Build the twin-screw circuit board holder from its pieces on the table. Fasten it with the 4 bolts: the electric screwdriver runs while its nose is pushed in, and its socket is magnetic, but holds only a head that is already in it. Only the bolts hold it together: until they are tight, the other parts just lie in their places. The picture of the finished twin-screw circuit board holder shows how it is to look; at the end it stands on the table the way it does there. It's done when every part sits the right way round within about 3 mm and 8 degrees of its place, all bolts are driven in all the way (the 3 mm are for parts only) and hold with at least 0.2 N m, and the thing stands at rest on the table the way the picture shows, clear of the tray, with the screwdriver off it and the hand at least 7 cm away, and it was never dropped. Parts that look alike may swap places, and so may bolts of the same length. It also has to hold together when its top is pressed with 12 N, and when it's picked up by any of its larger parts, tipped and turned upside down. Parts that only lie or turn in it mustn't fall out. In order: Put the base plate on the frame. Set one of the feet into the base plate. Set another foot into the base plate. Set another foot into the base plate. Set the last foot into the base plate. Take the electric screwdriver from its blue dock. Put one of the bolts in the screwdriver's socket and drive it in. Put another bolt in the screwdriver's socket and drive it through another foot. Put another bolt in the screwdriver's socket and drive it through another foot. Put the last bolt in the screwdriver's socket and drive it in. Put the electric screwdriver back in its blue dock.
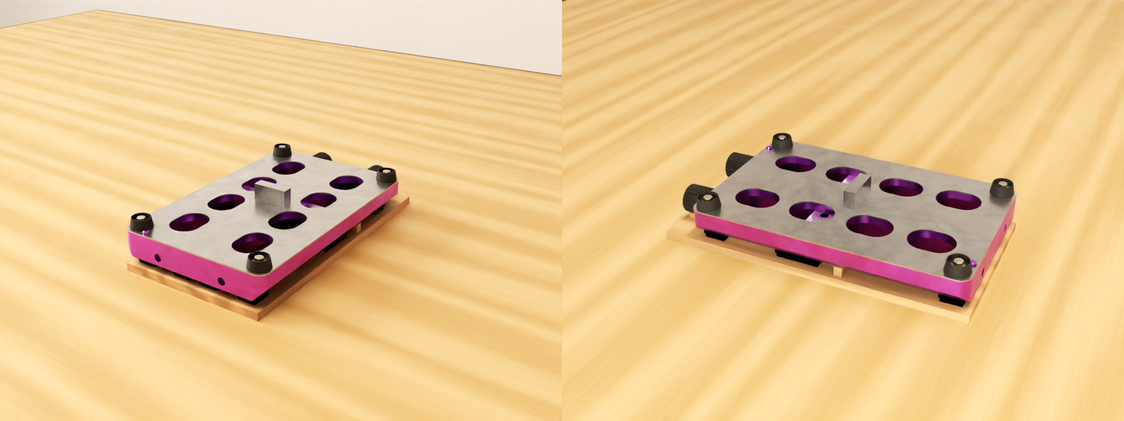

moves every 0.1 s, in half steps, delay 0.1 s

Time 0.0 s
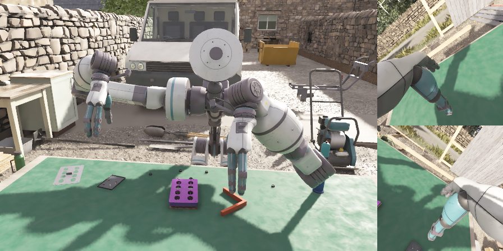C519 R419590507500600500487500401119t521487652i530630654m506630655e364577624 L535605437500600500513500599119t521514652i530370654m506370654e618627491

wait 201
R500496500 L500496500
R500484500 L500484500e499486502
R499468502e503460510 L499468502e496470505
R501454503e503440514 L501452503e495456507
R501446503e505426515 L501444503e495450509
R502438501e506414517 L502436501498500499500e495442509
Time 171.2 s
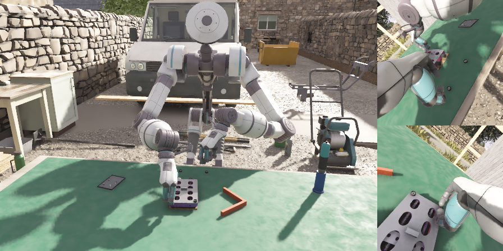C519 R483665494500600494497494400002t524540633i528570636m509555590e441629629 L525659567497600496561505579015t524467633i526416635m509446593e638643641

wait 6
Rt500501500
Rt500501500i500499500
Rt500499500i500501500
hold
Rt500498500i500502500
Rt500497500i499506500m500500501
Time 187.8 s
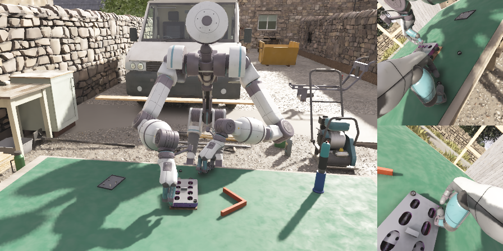C519 R483665494500600494497494400007t524539634i527578636m509555593e441629629 L523674568497600496561505579014t524466633i526417635m509446593e638647646

L500500500
hold
hold
hold
Lt500499500
hold
hold
hold
hold
hold
Lt499501500
hold
hold
Lt501500500
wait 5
Lt499497500i500502500
Lt500495500i501504500
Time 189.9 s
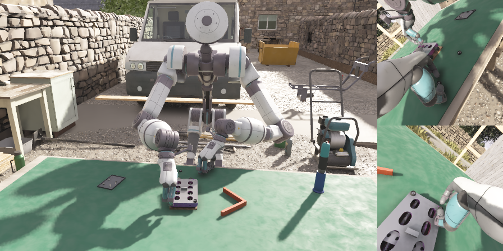C519 R483665494500600494497494400007t524539634i527578636m509555593e441629629 L523674568497600496561505579014t525466633i526417635m509446593e638648646

Li501504500
Li500504500
Li500504500
Li500504501
Lt500498500i501504500
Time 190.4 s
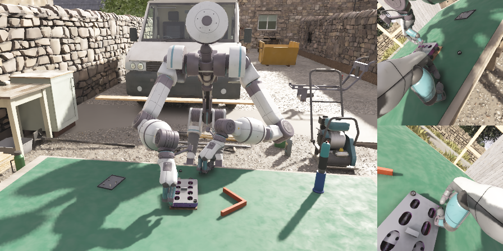C519 R483665494500600494497494400007t524539634i527578636m509555593e441629629 L523674568497600496561505579006t525461633i526424635m509446593e638648647

Lt500497500i501505500
Lt500496500i501505500
Lt499496500i500505500
Lt500501500i499500500
Lt500500499i500501499m500500499
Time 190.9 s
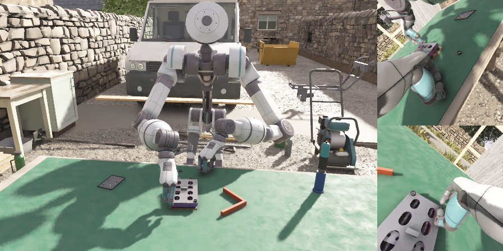C519 R483665494500600494497494400007t524539634i527578636m509555593e441629629 L523674568497600496561505579001t524459634i527429636m509446593e638647646

L503502499m500500498
Lt500498499i500502499m500500497
L500502500
hold
L500504500
hold
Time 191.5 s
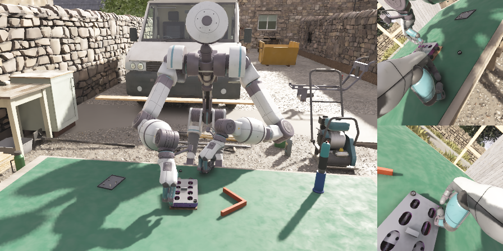C519 R484665494500600494498494400007t524539634i527578636m509555593e441629629 L524674568497600496561505579001t524459633i527429635m509446590e638647647

L500502500
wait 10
Le454552543
hold
hold
Lt501498500
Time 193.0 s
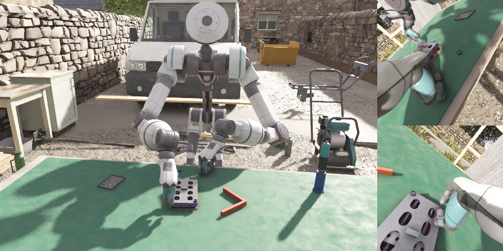C519 R484666494501600495498495400007t524539634i527578636m509555593e441629629 L523674568497600496561505579001t524459633i527428635m509446590e632654652

hold
hold
hold
hold
hold
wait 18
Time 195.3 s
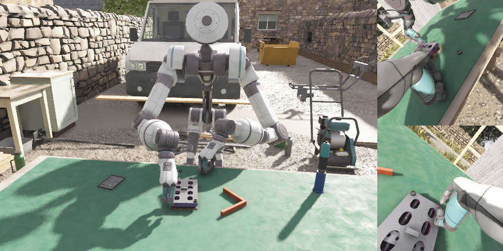C519 R483665494500600494497494400007t524539634i527578636m509555593e441629629 L524674568497600496561505579001t524459633i527428635m509446590e632654652

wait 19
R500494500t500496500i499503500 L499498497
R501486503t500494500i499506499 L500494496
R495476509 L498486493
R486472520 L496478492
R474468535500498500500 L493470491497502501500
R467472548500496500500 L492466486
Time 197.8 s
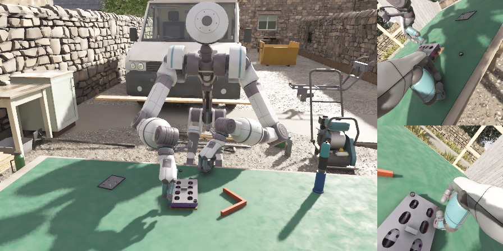C519 R483661496500600494497494400016t524533633i526584635m509555593e439629630 L523672567497600496561505579001t524459634i527429635m509446590e631653650

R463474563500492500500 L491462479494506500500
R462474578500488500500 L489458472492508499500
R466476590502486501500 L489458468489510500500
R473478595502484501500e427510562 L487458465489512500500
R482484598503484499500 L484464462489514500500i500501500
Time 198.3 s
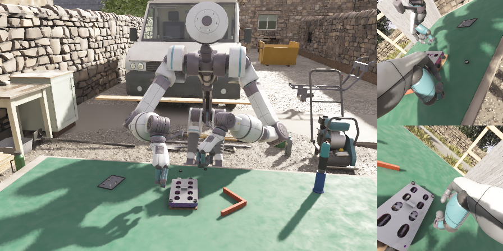C519 R475655510500600493504493400016t524533634i526584635m509555593e424633642 L521663562497600491565509576000t524458633i527429635m509446590e630650644

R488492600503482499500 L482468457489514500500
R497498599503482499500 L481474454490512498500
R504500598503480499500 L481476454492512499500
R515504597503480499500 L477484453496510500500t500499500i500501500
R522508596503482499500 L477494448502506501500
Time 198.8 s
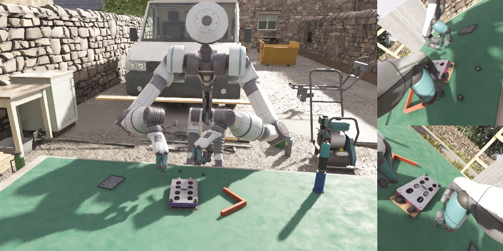C519 R472652537501600493519493402016t524533634i526584635m509555593e409636659 L516654550496598483573515566000t525457633i527431635m509446590e627646635

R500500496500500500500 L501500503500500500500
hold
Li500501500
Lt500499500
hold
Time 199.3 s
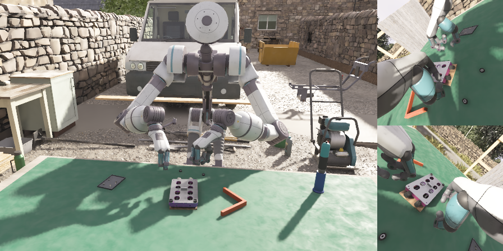C519 R473652541501600493523493403016t524533634i526584635m509555593e407637662 L516654548495598482575515565000t524456633i527431635m509446590e625645633

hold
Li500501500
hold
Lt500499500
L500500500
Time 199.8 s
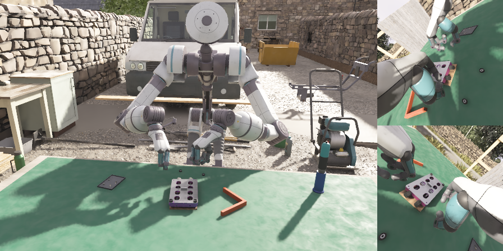C519 R473652541501600493523493403016t524533634i526584635m509555593e407637662 L515654548495598482575515565000t525455633i527432635m509446590e625645633

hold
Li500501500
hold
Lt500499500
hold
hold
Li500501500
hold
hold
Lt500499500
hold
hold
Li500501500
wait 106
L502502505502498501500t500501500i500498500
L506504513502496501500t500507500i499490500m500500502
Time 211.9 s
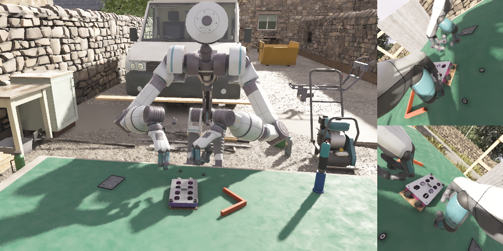C519 R473652541501600493523493403016t524533634i526584635m509555593e408637662 L515654548495598482574515565000t525453633i528434635m509446590e626645633

L509508522506492500500t499512500i498484500m500500503
L513508528509490499500t499513501i498485500
L515508533511486500500t500508501
L518512537513482500500t500503500
L515514533513482500500
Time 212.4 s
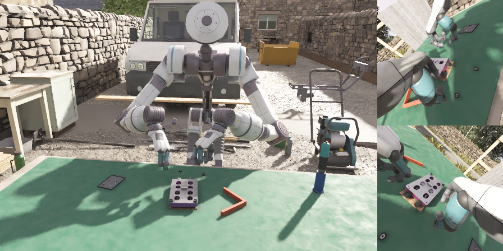C519 R473652541501600493523493403016t524533634i526584635m509555593e408637662 L518655555496599488568511572015t524467634i526417635m509446592e627647637

L514516526513486500500
L509516516509490499500
L505514508
L501508503503498499500
hold
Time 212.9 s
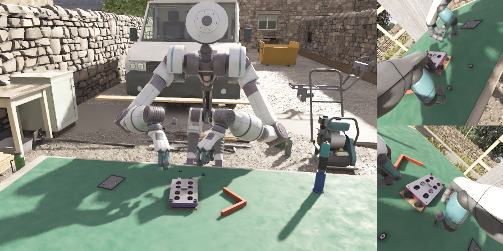C519 R473652541501600493523493403016t524533634i526584635m509555593e408637662 L521659560497600495561506579015t524467633i526416635m509446592e627650641

L500500500
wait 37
Li500501500
L497506501t500499499
L497512503m500500499
L494524504m500500498
L493534506t500499501i500501500m500500501
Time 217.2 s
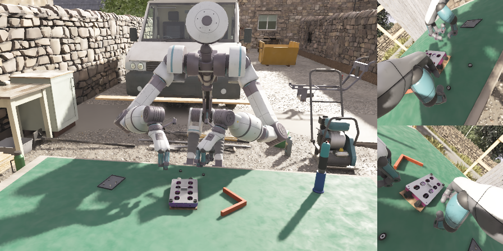C519 R473652541501600493523493403016t524533634i526584635m509555593e408637662 L521660560497600496561505579015t524466633i526417635m509446592e627650641

L493540506
L494538504
L495532502
L497528503
L499518502
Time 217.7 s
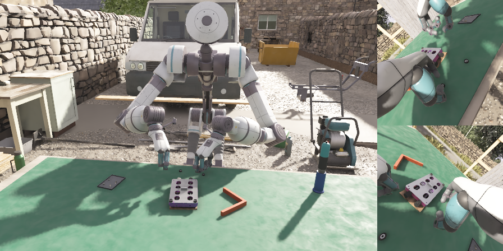C519 R473652541501600493523493403016t524533634i526584635m509555593e408637661 L519669562497600496561505579013t524466634i526418635m509446593e626653645

L500510500
L500504500
L500502500
hold
hold
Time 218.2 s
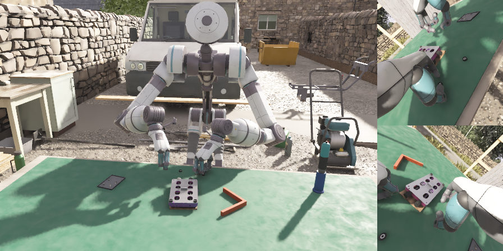C519 R473652541501600493523493403016t524533634i526584635m509555593e408637661 L519672562497600496561505579013t524466634i526418635m509446593e626653646

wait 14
L500504500
L500506500
L502508501
hold
L502504501
L500504500
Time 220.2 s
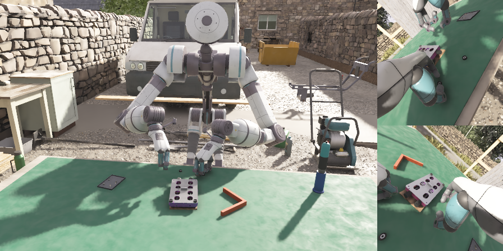C519 R473652541501600493523493403016t524533634i526584635m509555593e408637661 L519673562497600496561505579013t524466634i526418635m509446593e627654647

L500506500
L499506497
hold
L500504500
L500504500
L500500500
Lt500501500
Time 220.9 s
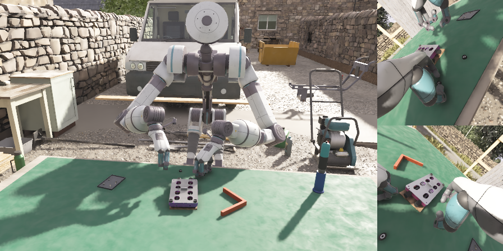C519 R473652541501600493523493403016t524533634i526584635m509555593e408637661 L519674562497600496561505579013t524465633i526418635m509446593e627654647

hold
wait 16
Lt500496500i500504500
Lt500495500i500505500
Li501505500
Li501505500
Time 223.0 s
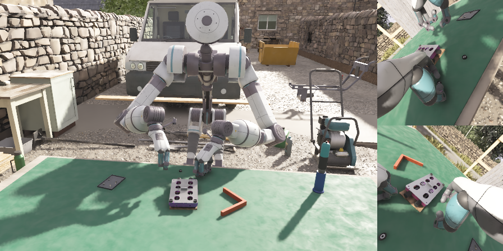C519 R473652541501600493523493403016t524533634i526584635m509555593e408637662 L519674562497600496561505579008t524462633i526422635m509446593e626654647

Lt500499500i501505500
Lt500499500i500505500
Lt500497500i500505500
Lt500496500i500505500
Lt500495500i501505500
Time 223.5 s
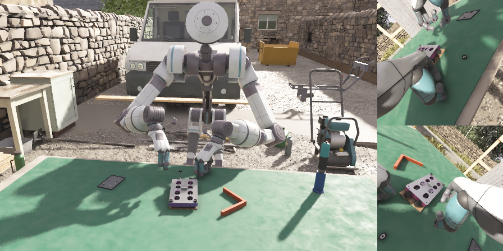C519 R473652541501600493523493403016t524533634i526584635m509555593e408637662 L519674562497600496561505579002t524460634i527429636m509446593e626654647

Lt500499499i500501499m500500499
Lm500500498
Lm500500497
L500502500
Lm500500498
L500502500
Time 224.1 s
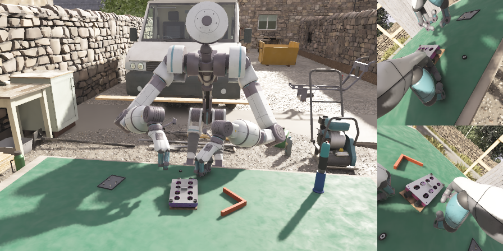C519 R473652541501600493523493403016t524533634i526584635m509555593e408637662 L519674562497600496561505579002t524460633i527429636m509446590e626654647

hold
hold
L500504500
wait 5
Le473524522
hold
hold
L500502500
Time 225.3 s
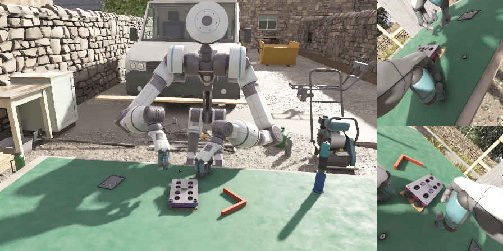C519 R473652541501600493523493403016t524533634i526584635m509555593e408637662 L519674561497600496561505579002t524460633i527429635m509446589e623657650

Lt501499500
hold
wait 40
L500500500
R502500505 L501492498
R506502513500498500500 L500482496
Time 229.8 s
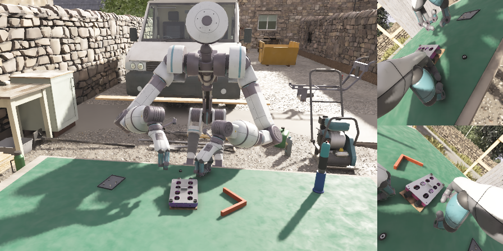C519 R473652541501600493523493403016t524533634i526584635m509555593e408637662 L519674562497600496561505579002t524460633i527429635m509446589e623657650

R511504523 L500466489
R515506529500496500500 L498456482i500502500
R521506536500496500500 L495444473
R525506541502494501500 L492440465i500502499
R530508552503492499500 L490436453500502500500
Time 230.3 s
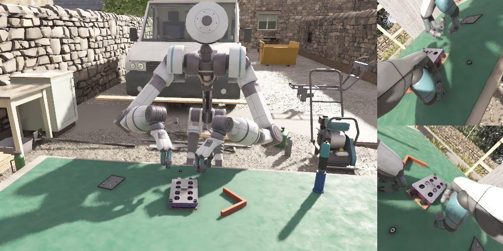C519 R475653546501600493525493403016t524533634i526584635m509555593e407639665 L519667559497600496561505579002t524460633i527430636m509446589e622655645

R533510559503492499500 L487440444502506501500
R534512562503490499500 L479452430500510500500
R535512560502490501500 L470474427500514500500
R531514554502490501500 L464508435500516500500
R529512549503490499500 L470536450500516500500
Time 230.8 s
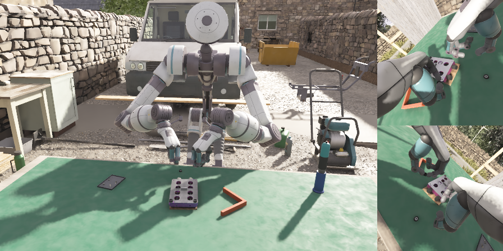C519 R484655561502600494532494405016t524533634i526584635m509555593e405641672 L514653544497600496566505575002t524460634i527430636m509446589e614647630

R522512538503492499500 L477546470499512502500
R515510529503494499500 L487540484497506501500
R508510518 L493530495
R503506510500498500500 L496518499
hold
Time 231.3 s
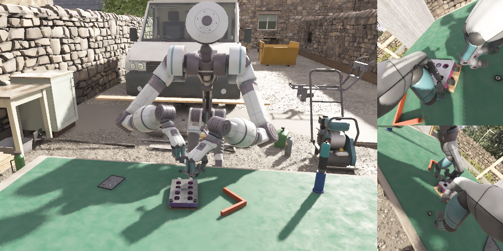C519 R489658570502600495537495407016t524533634i526584635m509555593e404643676 L509662536497600497572505569002t524460634i527430636m509446589e609646627

R500500500 L498502499
hold
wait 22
L500502500
L500506500
L498510499
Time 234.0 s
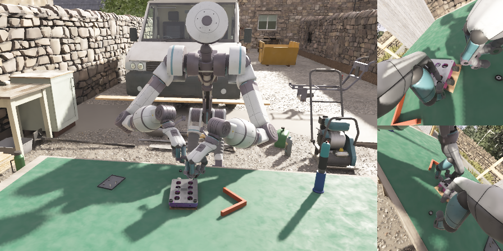C519 R489659570502600495538495408016t524533634i526584635m509555593e404643677 L509662536496600496572505569002t524460634i527430636m509446589e609646627

L498512499
L498512499
L498510499
L500508500
L500506500
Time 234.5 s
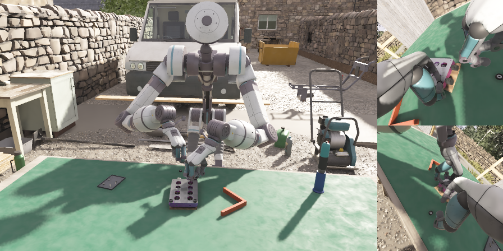C519 R489659570502600495538495408016t524533634i526584635m509555593e404643677 L508665536496600496572505569002t524460634i527430636m509446589e609647628

L501506498
hold
L500502500
hold
hold
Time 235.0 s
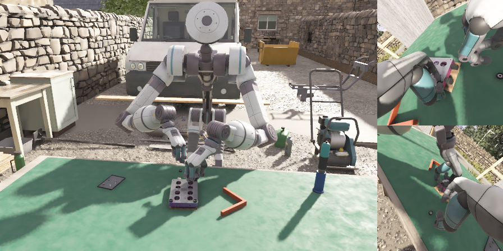C519 R489659570502600495538495408016t524533634i526584635m509555593e404643677 L508666536496600496572505569002t524460634i527430636m509446589e609647628

hold
hold
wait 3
Li500501500
Lt500499500i500501500
Lt500501500i500499500
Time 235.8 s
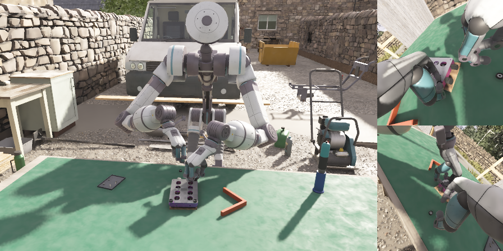C519 R489659570502600495538495408016t524533634i526584635m509555593e404643677 L508666536496600496572505569002t524460634i527430636m509446589e609647628

hold
Lt500502500i500498500
Lt500503500i499495500m500500501
Lt500503500i499493500m500500502
Lt500501500m500500503
Lt500499500
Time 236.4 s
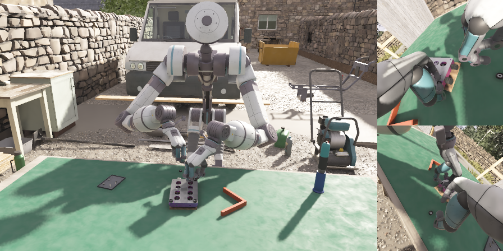C519 R489659570502600495538495408016t524533634i526584635m509555593e404643677 L508666536496600496572505569006t524462634i527426636m509446590e609647628

Lt500498500
hold
hold
hold
hold
hold
Lm500500501
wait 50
Rt500501500
R502506501
R502514501t500501499i500499500m500500498
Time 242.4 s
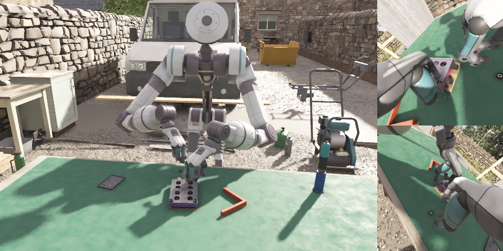C519 R489659570502600495538495408016t524533634i526584635m509555593e404643677 L508666536496600496572505569007t524461634i526422636m509446593e609647628

R506526502
R507534505m500500497
R507540505
R506540502
R504534500t500501500
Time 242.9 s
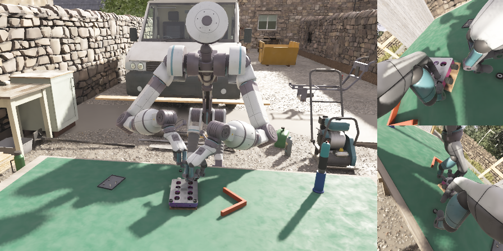C519 R490665571502600495538495408015t524534633i526583635m509555590e405645679 L508666536496600496572505569007t524461634i526422636m509446593e609647628

R504526501
R502518501
R500512500
hold
hold
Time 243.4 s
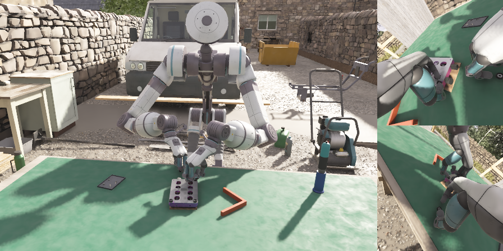C519 R491671571502600495538495408014t524535633i526583635m509555589e406647681 L508666536496600496572505569007t524461634i526422636m509446593e609647628

R500500500
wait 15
R500502500
R502504501
R502506501
R503506499
hold
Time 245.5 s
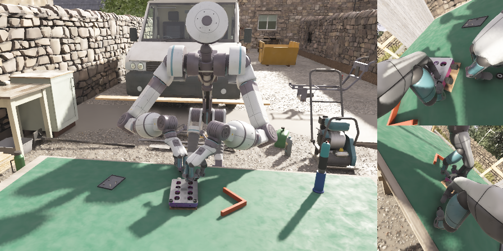C519 R491672571502600495538495408014t524535633i526583635m509555589e407647681 L508666536496600496572505569007t524461634i526422636m509446593e609647628

R500504500
R500504500
R500504500
R502504501
R500504500
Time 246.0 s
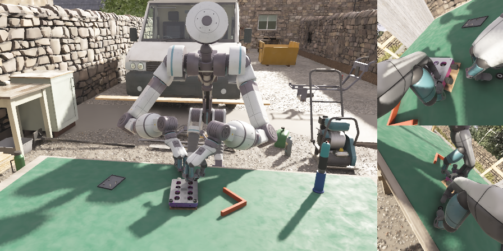C519 R491673571502600495538495408014t524535633i526583635m509555589e407648682 L508666536496600496572505569007t524461634i526422636m509446593e609647628

R500506500
hold
R500504500
R500500500
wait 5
Rt500499501i500499500m500500504
hold
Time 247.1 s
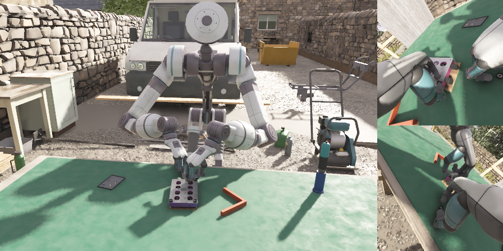C519 R491674571502600495538495408014t524535632i526583635m509555589e407648682 L508666536496600496572505569007t524461634i526422636m509446593e609647628

hold
Rt500498501
hold
hold
hold
hold
hold
Rt500498501
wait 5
Rt500503500i500496500
Rt500504500
Ri501495500
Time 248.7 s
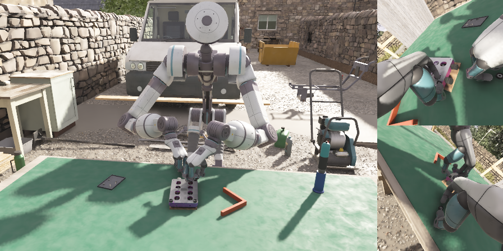C519 R491674571502600495538495408013t524535633i526581635m509555593e407648682 L508666536496600496572505569007t524461634i526422636m509446593e609647628

Rt500503500i501495500
hold
Rt500502500i500496500
Rt500502500i500496500
Rt500503500i500496500
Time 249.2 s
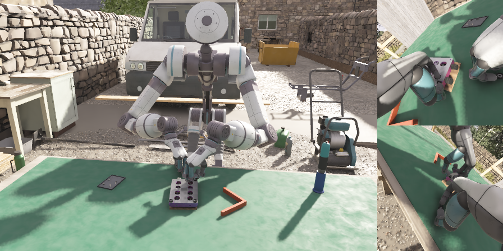C519 R491674571502600495538495408006t524539633i527575635m509555593e407648682 L508666536496600496572505569007t524461634i526422636m509446593e609647628

Rt500504500i501495500
Rt500504500i501495500
Rt500500499i500499499m500500499
Rm500500498
Ri500500499m500500497
